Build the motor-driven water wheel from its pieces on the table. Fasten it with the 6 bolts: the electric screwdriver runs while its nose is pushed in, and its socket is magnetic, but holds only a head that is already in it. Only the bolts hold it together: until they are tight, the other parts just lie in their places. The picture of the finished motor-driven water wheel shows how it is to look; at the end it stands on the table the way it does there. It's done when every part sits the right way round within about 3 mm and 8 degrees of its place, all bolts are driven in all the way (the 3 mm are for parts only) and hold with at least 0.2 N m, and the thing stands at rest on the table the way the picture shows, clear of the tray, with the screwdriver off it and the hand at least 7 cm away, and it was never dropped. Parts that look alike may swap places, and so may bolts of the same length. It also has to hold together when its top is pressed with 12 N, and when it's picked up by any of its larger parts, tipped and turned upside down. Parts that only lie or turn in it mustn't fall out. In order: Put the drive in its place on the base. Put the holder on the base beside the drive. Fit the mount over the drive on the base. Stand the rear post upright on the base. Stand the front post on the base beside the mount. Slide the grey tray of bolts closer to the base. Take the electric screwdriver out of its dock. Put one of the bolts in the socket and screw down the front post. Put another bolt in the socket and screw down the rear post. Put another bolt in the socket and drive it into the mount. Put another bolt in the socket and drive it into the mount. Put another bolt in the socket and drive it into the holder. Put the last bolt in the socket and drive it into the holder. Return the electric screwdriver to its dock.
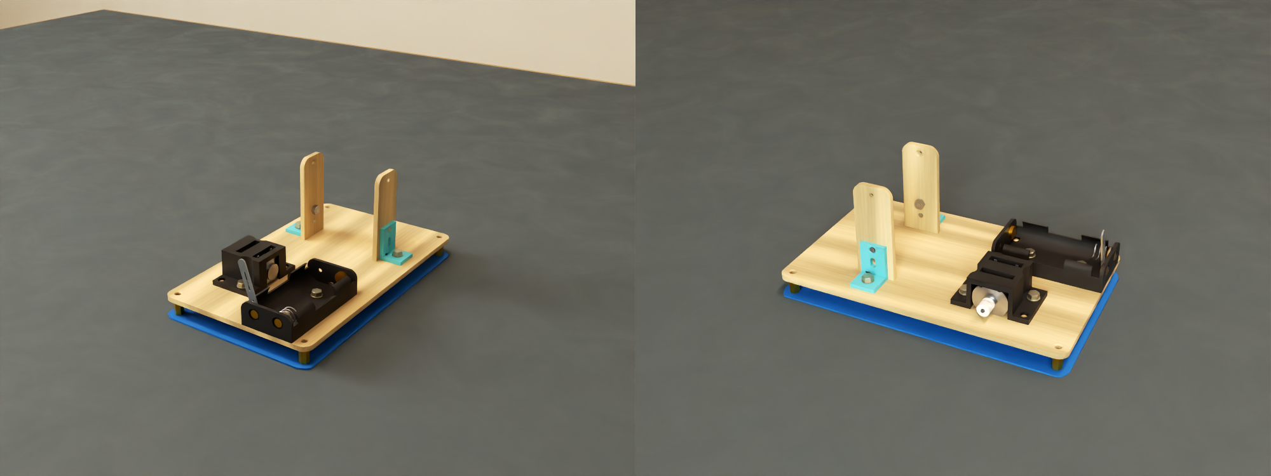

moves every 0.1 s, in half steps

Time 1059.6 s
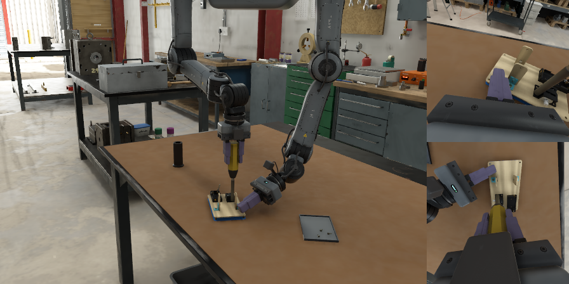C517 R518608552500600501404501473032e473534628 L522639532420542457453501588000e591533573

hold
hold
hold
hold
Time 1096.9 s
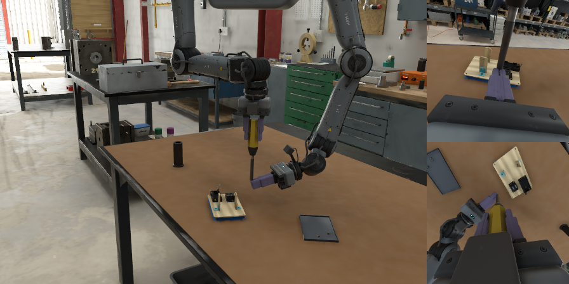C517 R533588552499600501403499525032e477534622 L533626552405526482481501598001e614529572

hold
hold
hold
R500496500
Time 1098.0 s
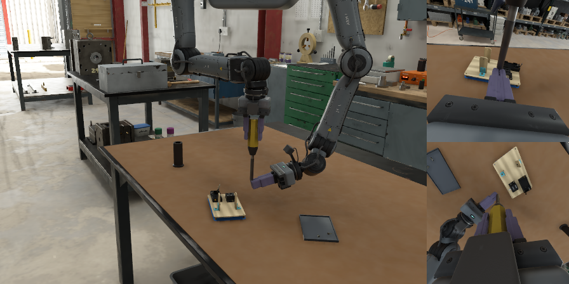C517 R533588552500600501403499525032e477534622 L533626552405526482481501598001e615529572

hold
hold
hold
R500500500
R500502500
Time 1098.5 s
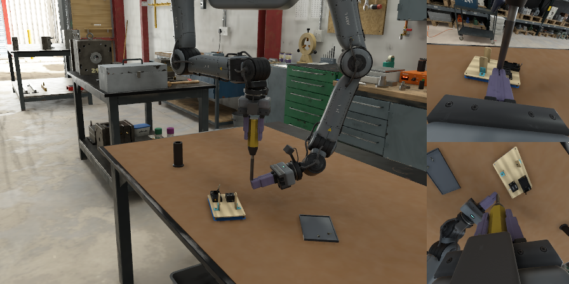C517 R533588552499600500403499525032e477534622 L533626552405526482481501598001e614529572

hold
R500502500
R500504500
hold
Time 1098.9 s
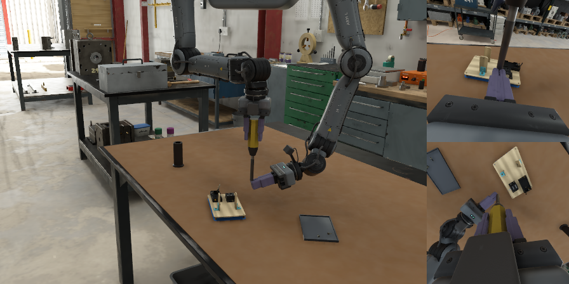C517 R533588551500600501403499525032e477534622 L533627552405527482481501598001e614529572

hold
hold
hold
hold
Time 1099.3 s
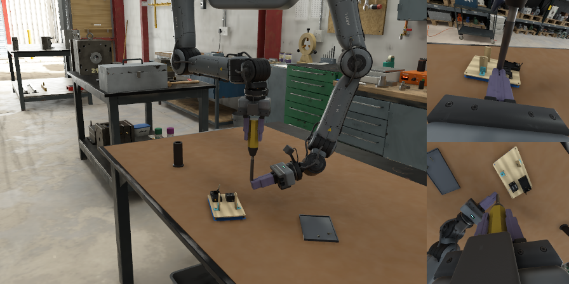C517 R533588552499600501403499525032e477534622 L533627552405527482481501598001e614529572

hold
hold
hold
hold
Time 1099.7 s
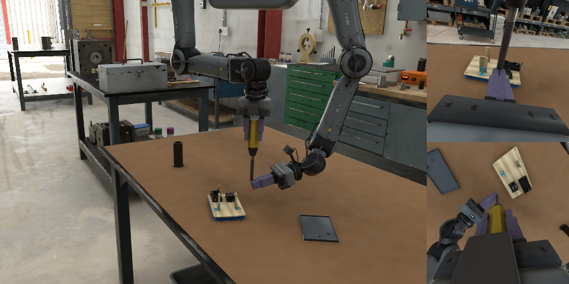C517 R533588552499600500403499525032e477534622 L533627552405527482481501598001e614529572

hold
hold
hold
R500500500
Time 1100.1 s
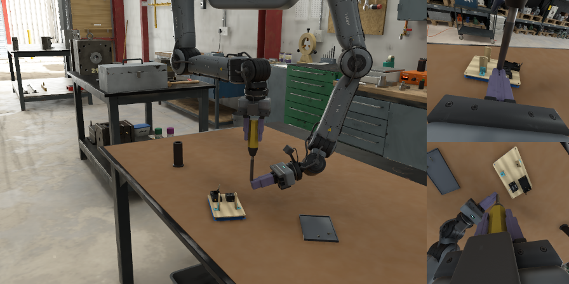C517 R533588552499600500403499525032e477534622 L533627552405527482481501598001e614529572

hold
hold
hold
hold
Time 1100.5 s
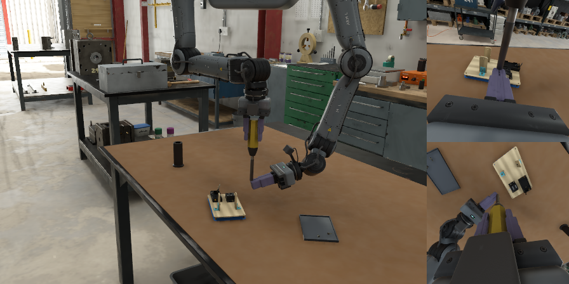C517 R533588552499600501403499525032e477534622 L533627552405526482481501598001e614529572

hold
hold
hold
hold
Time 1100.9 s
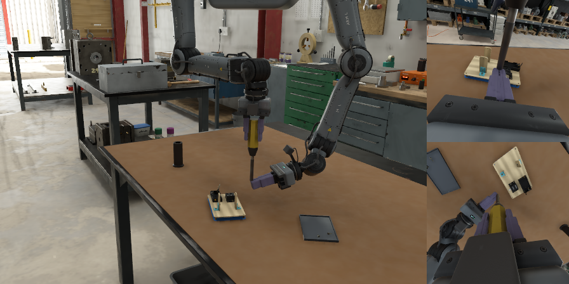C517 R533588552499600500403499524032e477534622 L533627552405526482481501598001e614529572

hold
hold
hold
hold
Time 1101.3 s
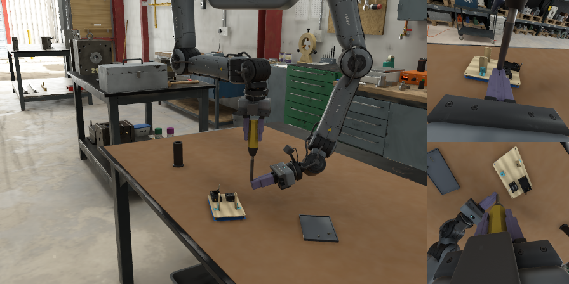C517 R533588552499600501403499525032e477534622 L533627552405526482481501598001e614529572

hold
hold
hold
hold
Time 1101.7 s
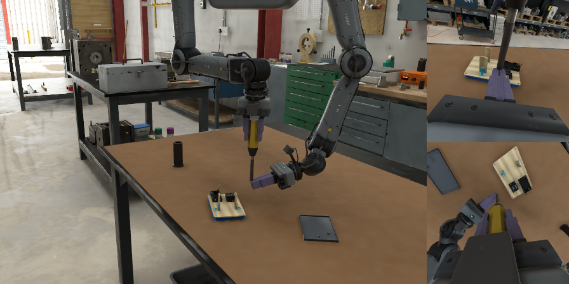C517 R533588552500600501403499525032e477534622 L533627552405526482481501598001e614529572

hold
hold
hold
hold
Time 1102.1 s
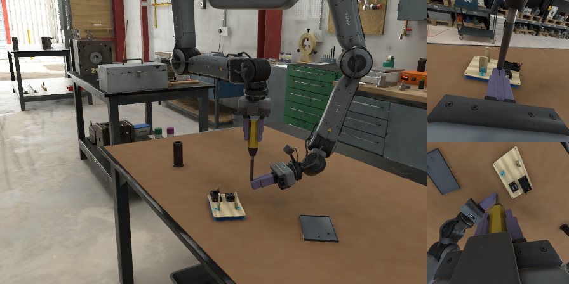C517 R533588552499600500403499525032e477534622 L533627552405526482481501598001e614529572

hold
hold
hold
hold
hold
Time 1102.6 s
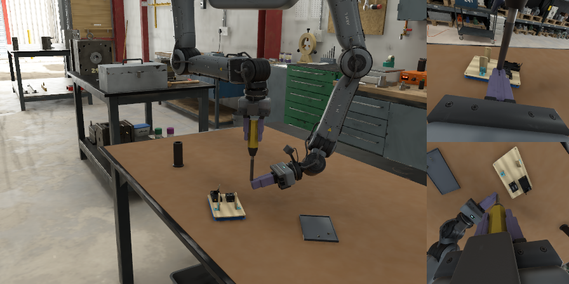C517 R533588552500600501403499525032e477534622 L533627552405526482481501598001e614529572

hold
L500500500500500500514
L500500500500500500510
hold
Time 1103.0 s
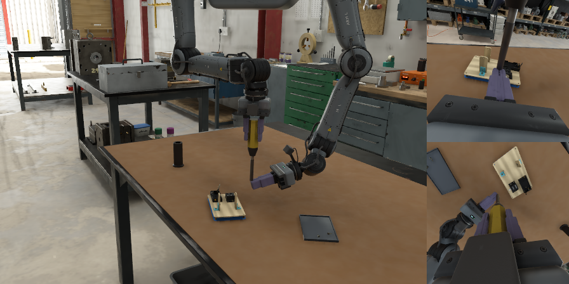C517 R533589552499600501403499525032e477534622 L533627552405527482481501598006e614529572

hold
hold
L504502500
L511502500
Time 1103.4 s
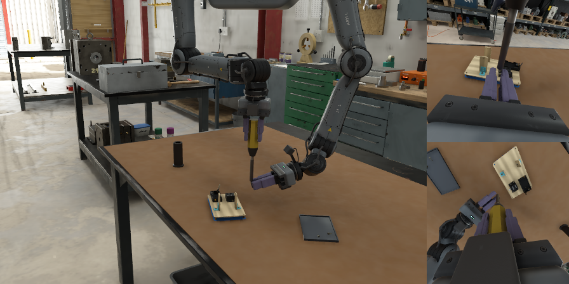C517 R533589552499600501403499525032e477534622 L534627552405526482481501598011e614529572

R496498501 L516504502
R493500503 L518506502501496497500
R479504512 L502508499503490492500
R460506524499500498500 L481508495504484488500
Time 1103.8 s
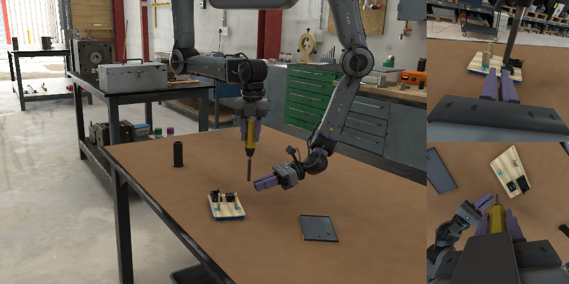C517 R530589554500600501403500525032e476534624 L536628552408531477476500597011e616529573

R441514529 L460510490505480485500
R429524532 L444516487504478483500
R437530526 L447520486503482486500
R456534519 L459524488503488490489
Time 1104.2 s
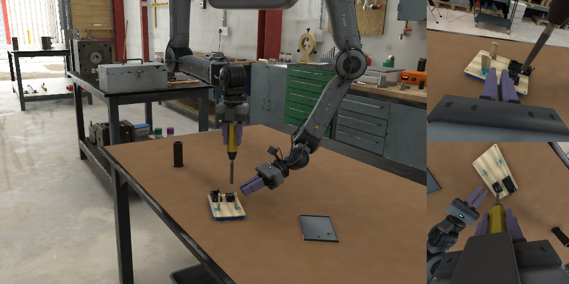C517 R516595560501600501403500525032e469533635 L524632549415541466463500593011e612531575

R478534510 L474526488
R491532504 L481526490
R498522501 L487520494
R500510500 L490512497
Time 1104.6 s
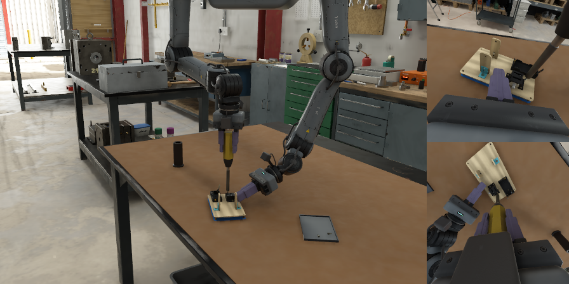C517 R514602561500600501403500525032e469533638 L520637548416542465462501592000e601533577

R500504500 L497506497
hold
L500502500
hold
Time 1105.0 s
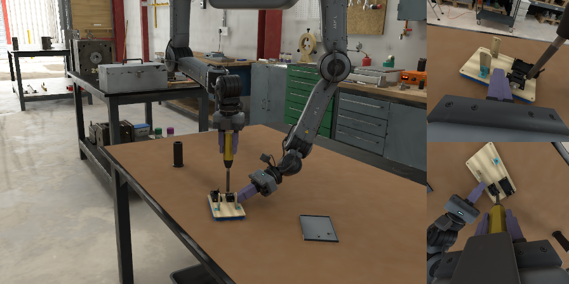C517 R514602561500600501403500525032e469533638 L520638548416542465462501592000e599533577

hold
hold
hold
hold
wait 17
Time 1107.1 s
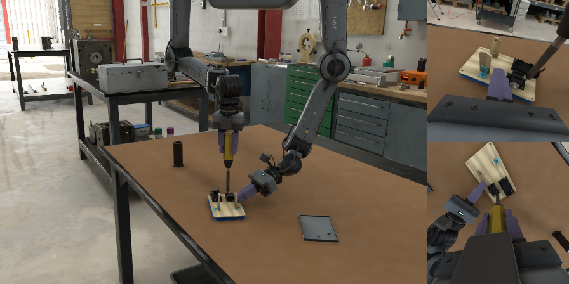C517 R514602561500600501403500525032e469533638 L520638548416542465462501592000e599533577

hold
hold
hold
hold
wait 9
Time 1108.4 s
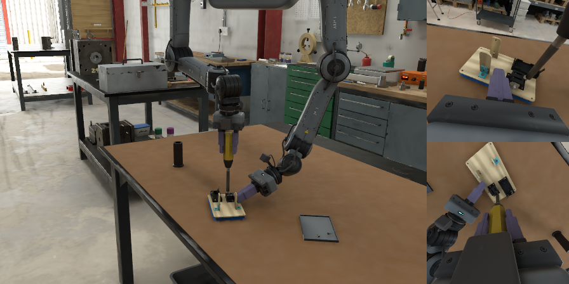C517 R514602561500600501403500525032e469533638 L520638548416542465462501592000e599533577

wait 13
R501498497
R500500496 L500502500
R499502496 L499506498
R497502497 L499508498
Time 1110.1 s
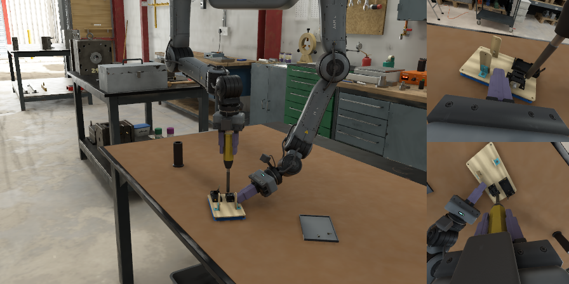C517 R514603560500600501403500525032e469533637 L520638547416542465462501592000e598533578

R497504499 L500508500
R500508500 L500506500
R503508501 L501506502
R503508501 L503506501501500497500
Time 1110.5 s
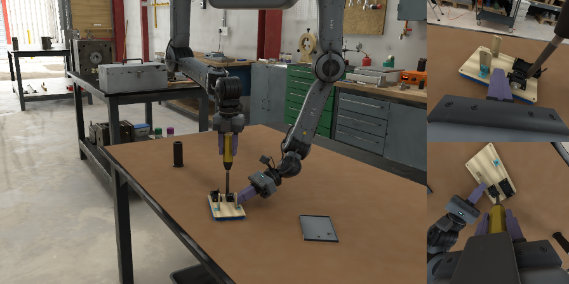C517 R514603560500600501403500525032e469533637 L520639547416541465462501592000e595534578

R501508502
R499510503
hold
hold
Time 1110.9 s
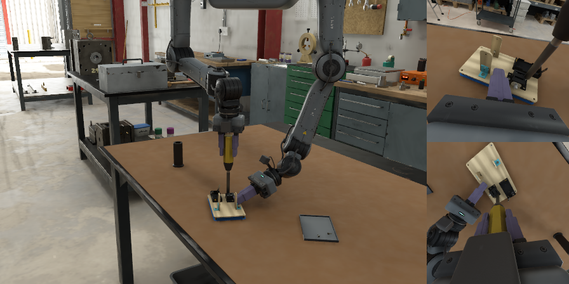C517 R514604560501600501403501525032e470533637 L520639547416542465462501592000e596534578

hold
hold
hold
hold
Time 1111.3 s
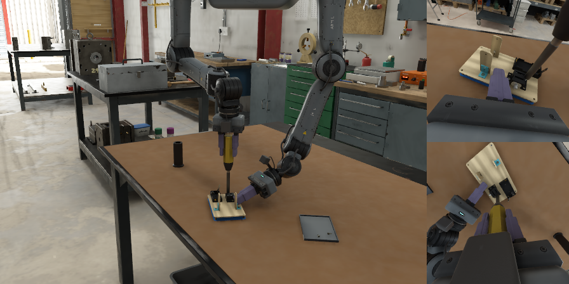C517 R514604560501600501403501525032e470533637 L520639547416541465462501592000e596534578

hold
hold
hold
R499504503
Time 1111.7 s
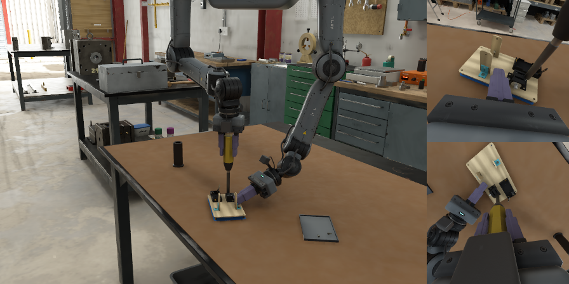C517 R514604560501600501403501525032e470533637 L520639547416541465462501592000e596534578

R499502503
R499502503
R497502503
hold
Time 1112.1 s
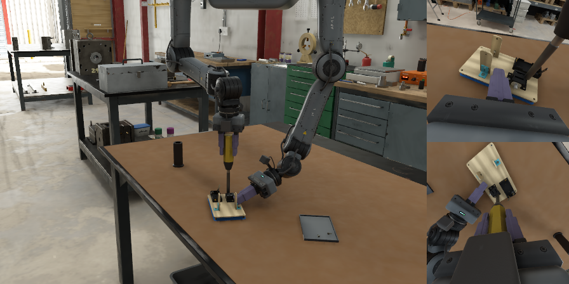C517 R514603560501600500403501525032e470533637 L520639547416541465462501592000e596534578

R498506505
R500508504
hold
hold
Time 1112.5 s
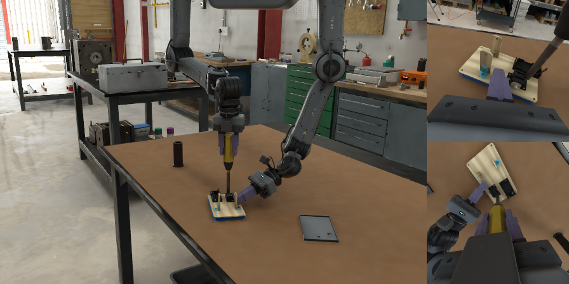C517 R514604560501600500403501525032e469533637 L520639547416542465462501592000e596534578

R500506504
hold
R495508504
R493506503499500503500
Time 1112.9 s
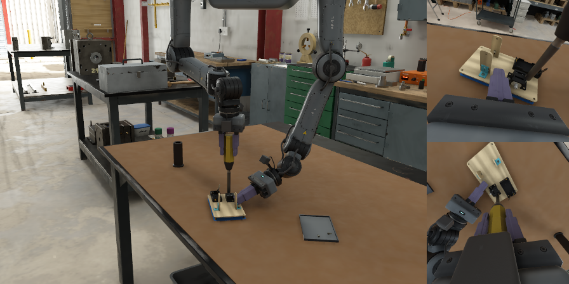C517 R514604560501600501403501524032e470533638 L520639547416542465462501592000e596534578

hold
R497502499
R499500498
hold
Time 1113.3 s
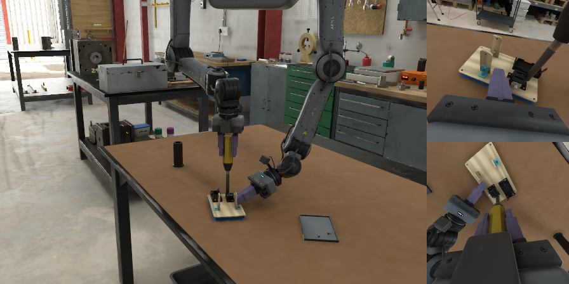C517 R514605560501600500403501525032e469533637 L520639547416541465462501592000e596534578

R502498499
R503500501
hold
R498500501
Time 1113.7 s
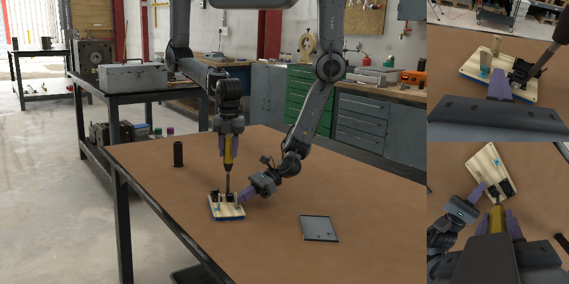C517 R514605560500600500403500525032e469533637 L520639547416542465462501592000e596534578

hold
hold
hold
R500498500
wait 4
R500500500
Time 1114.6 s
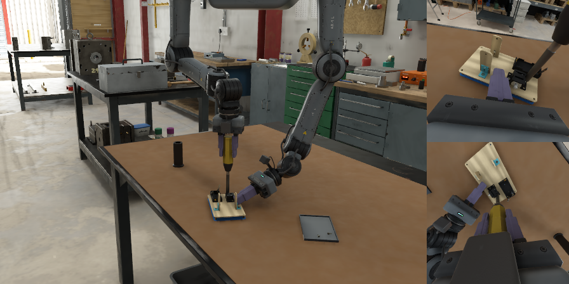C517 R514605560500600500403500525032e469533637 L520639547416542465462501592000e596534578

hold
R500502500
R500504500
R500504500
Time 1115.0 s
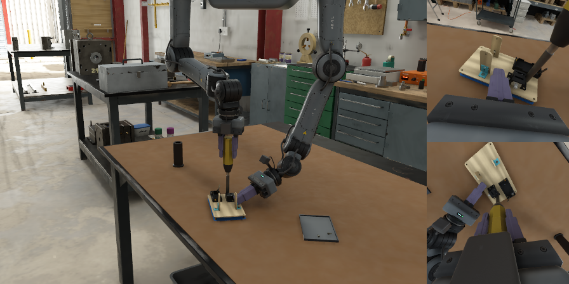C517 R514606560500600500403500525032e469533637 L520639547416542465462501592000e596534578

R500504500
R500508500
R500510500
R501510502
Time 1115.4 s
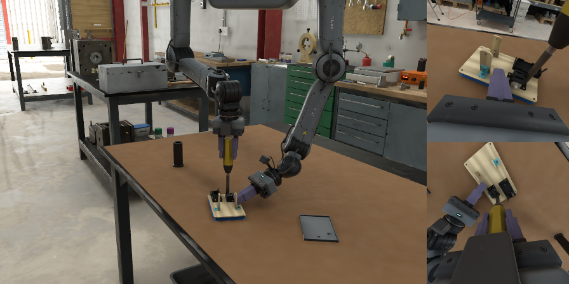C517 R514606560500600501403500525032e470533637 L520639547416542465462501592000e596534578

hold
R498508501
hold
hold
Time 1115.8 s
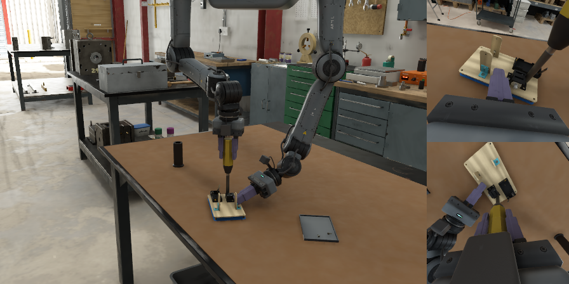C517 R514607560500600501403500524032e470533637 L520639547416542465462501592000e596534578

hold
R501508502
hold
hold
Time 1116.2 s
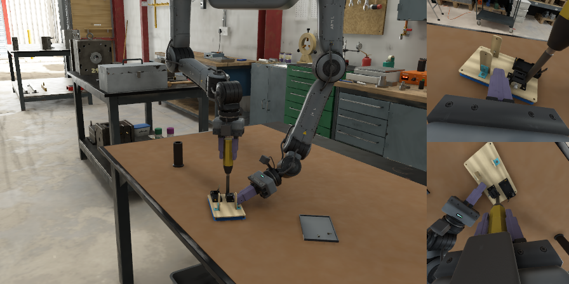C517 R514607560500600501403500524032e470533637 L520639547416542465462501592000e596534578

hold
R501508502
hold
R498508501
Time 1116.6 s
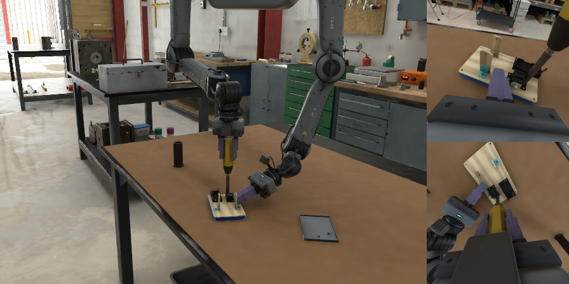C517 R514607560500600501403500525032e470533637 L520639547416542465462501592000e596534578

hold
hold
R501508502
hold
